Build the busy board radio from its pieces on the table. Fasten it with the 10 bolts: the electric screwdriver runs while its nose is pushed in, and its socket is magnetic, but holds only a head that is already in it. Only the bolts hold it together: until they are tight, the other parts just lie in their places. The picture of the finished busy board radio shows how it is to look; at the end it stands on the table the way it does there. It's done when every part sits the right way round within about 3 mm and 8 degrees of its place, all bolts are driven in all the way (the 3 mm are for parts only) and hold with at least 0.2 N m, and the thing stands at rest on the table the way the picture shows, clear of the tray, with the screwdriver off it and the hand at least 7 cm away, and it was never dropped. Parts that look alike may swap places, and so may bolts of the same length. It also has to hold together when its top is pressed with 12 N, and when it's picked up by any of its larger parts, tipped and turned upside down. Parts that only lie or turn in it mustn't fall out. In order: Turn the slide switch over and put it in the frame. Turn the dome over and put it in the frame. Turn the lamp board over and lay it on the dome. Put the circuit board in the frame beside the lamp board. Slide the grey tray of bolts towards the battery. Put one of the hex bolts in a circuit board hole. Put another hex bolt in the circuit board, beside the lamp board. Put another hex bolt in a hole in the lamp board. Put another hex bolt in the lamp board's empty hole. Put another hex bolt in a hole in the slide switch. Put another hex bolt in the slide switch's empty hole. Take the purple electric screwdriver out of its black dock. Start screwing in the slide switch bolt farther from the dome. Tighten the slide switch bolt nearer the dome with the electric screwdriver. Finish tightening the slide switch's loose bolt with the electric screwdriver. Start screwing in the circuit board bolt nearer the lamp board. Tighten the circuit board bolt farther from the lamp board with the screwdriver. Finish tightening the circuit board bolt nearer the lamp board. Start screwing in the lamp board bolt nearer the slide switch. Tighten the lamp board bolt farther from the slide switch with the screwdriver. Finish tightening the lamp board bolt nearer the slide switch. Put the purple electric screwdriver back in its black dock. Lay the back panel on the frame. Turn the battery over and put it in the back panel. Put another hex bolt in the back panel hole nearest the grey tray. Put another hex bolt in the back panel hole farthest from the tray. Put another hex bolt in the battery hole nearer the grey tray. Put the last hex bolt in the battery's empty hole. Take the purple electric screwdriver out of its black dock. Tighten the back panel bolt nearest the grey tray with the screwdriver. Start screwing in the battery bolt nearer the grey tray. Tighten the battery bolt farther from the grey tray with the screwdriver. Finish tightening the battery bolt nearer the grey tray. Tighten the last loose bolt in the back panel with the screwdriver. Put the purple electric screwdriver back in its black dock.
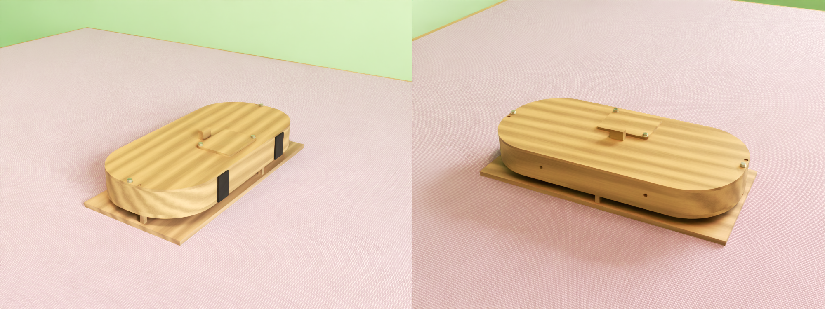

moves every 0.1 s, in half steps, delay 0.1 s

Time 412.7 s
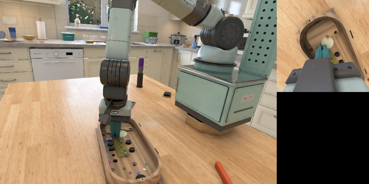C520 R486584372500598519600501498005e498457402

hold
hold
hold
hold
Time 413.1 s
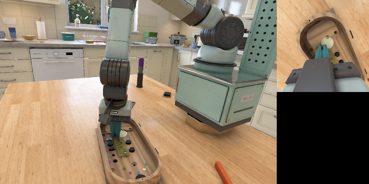C520 R486584372500598519600501498005e498457402

hold
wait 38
R500502500500500500490
hold
R499500498500500500514
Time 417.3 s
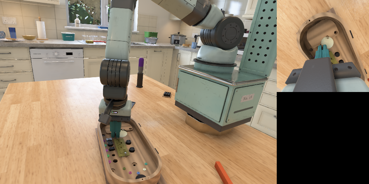C520 R486584372500598519600501498005e498457402

R499500498499500498503
R500500500
hold
R500498500500500500506
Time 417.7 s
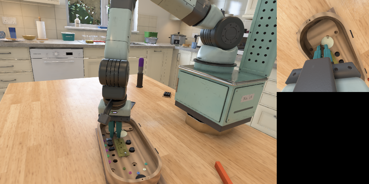C520 R486584372501598519600500498006e498457402

hold
hold
hold
R500498500
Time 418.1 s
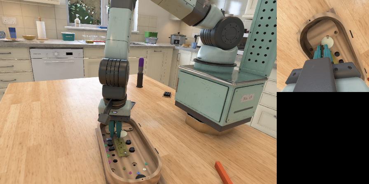C520 R486584372501598519600500498012e498457402

R502492499
R503482501
R501468502
R499452503
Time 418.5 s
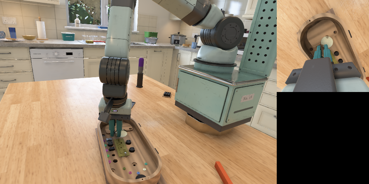C520 R487582372501598519600500498012e498455403

R499440503498500501500
R498440511492504501517
R501450525483510500500
R503464545474514499500
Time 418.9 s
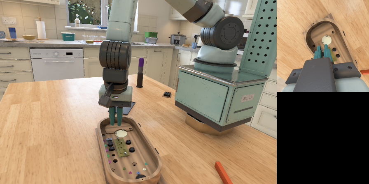C520 R486571373500599517600500497012e502447408

R505476562464520500500
R502490578456526503500
R503498586453530506500
R503504592450532509500
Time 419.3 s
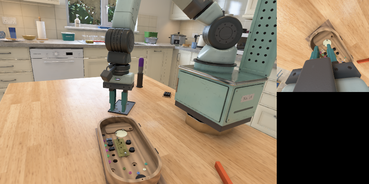C520 R487566385500600493599499484029e508439429

R502508589452532513500
R501510591453536517500
R502512595455538522500e539524603
R504512594456538526500
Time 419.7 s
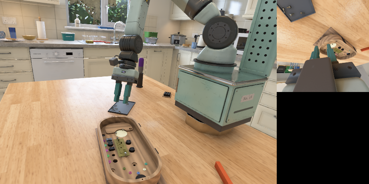C520 R487567404485591461592498461029e516439455

R507512602459542527500
R507512597462544531500
R510516600465546534500
R513518595470546534500
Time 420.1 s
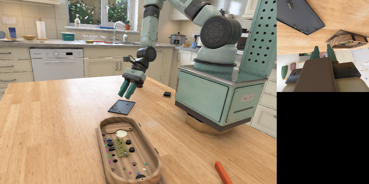C520 R488569425455571446577500436029e526450479

R516522592473546533500e588604604
R516526575478540529500
R512532557485532522500
R509534537490520514500
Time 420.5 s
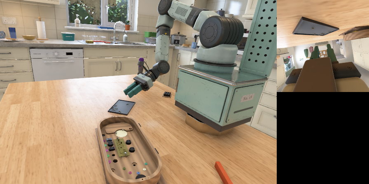C520 R492574443425547454553501415029e543470500

R505536520494512508500
R503530508
R503522501
R501514502
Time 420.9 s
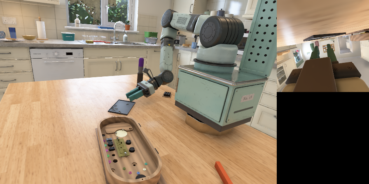C520 R493581448417539460544500410029e548484505

R500506500
hold
hold
hold
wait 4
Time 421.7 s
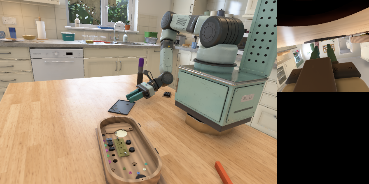C520 R493582448417539460544500410029e548485505

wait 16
R500500500500500500485
R500504500
R497508499
R497514499
R497516499
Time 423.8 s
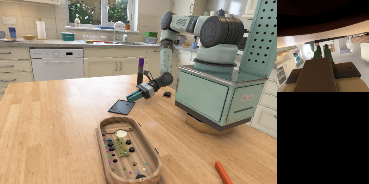C520 R493584448417539460544500410014e547487505

R498514501
R498510501
hold
hold
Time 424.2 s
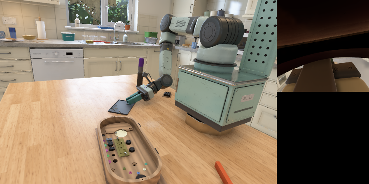C520 R492586448417539460544500410014e547489505

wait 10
R499502498
R501504497
hold
R500502500
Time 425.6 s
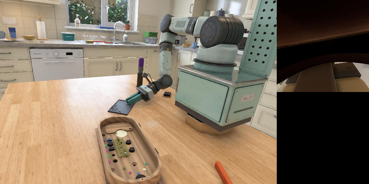C520 R492586448417539460544500410014e547489505

R500502500
R500504500
R500500500
hold
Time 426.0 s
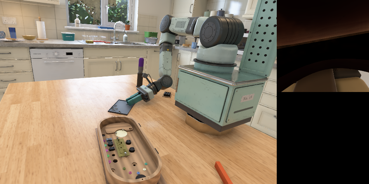C520 R492587448417539460544500410014e547490505

hold
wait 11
R500500500500500500496
hold
R500500500500500500497
